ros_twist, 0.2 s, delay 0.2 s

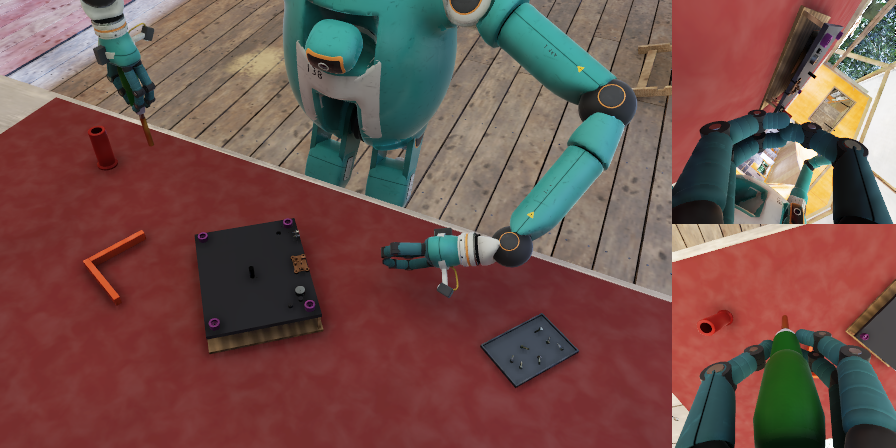R 399 -327 242, -1 5 -100, 18 98 5, 19, tips 0 -18 145, 12 20 146, -12 16 146. L 434 244 89, 24 -92 -32, 57 -13 81, 0, tips 0 4 129, 12 -3 129, -12 -4 130. Base. Camera 1147 494 918, -64 -31 -70, -44 90 1

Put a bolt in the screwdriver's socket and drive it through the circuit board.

right_twist: {linear: {x: 0.022, y: 0.233, z: 0.008}, angular: {x: 0.10, y: 0.04, z: -0.23}}
right_gripper: {position: 0.004}
right_thumb: {thumb_x: 0.000, thumb_y: 0.000, thumb_z: 0.000}
right_index: {index_x: 0.000, index_y: -0.006, index_z: -0.004}
right_middle: {middle_x: 0.000, middle_y: 0.000, middle_z: 0.000}
left_twist: {linear: {x: 0.005, y: -0.135, z: 0.005}, angular: {x: -0.58, y: 0.00, z: 0.03}}
left_gripper: {position: 0.000}
left_thumb: {thumb_x: 0.000, thumb_y: 0.000, thumb_z: 0.000}
left_index: {index_x: 0.000, index_y: 0.000, index_z: 0.000}
left_middle: {middle_x: 0.000, middle_y: 0.000, middle_z: 0.000}
cmd_vel: {linear: {x: 0.000, y: 0.000}, angular: {z: 0.00}}
